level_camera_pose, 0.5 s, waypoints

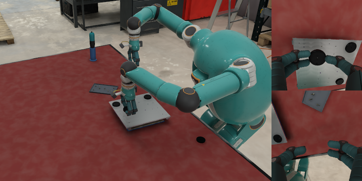R 10 769 1561, 3 100 -9, -29 9 95, 47, tips 0 -32 129, 12 32 130, -12 32 131. L -22 822 1183, -2 99 14, -43 -14 89, 32, tips 0 27 130, 12 -22 130, -12 -23 130. Base. Camera 913, 1 52 86, 100 -2 0
R502692640503600491471509595047t500500500i500500500m500500500 L494706546498599514457486589032t500500500i500500500m500500500 B500500500

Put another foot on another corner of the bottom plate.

R503693641500600499471501596047i500501500m500501500 L497715538500600501471499596018t500492497i500506497m500507497
